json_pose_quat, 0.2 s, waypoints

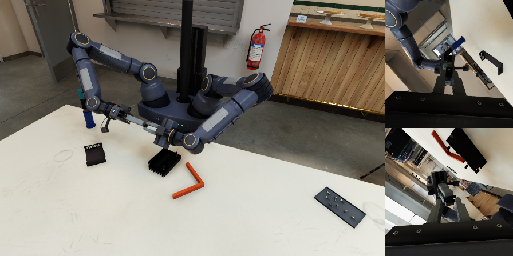R 432 -14 919, 1 99 -15, -71 -9 -70, 28. L 436 15 913, -23 -97 -8, 71 -11 -70, 13. Base. Camera 1065 396 1420, -78 -24 -57, -33 94 6
{"right": {"position": [0.432, -0.014, 0.919], "rotation": [0.605, -0.697, 0.295, 0.247], "gripper": 0.028}, "left": {"position": [0.436, 0.015, 0.913], "rotation": [0.187, 0.363, 0.640, -0.651], "gripper": 0.013}, "base": [0.000, 0.000, 0.000]}

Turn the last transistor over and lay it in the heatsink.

{"left": {"gripper": 0.009}}
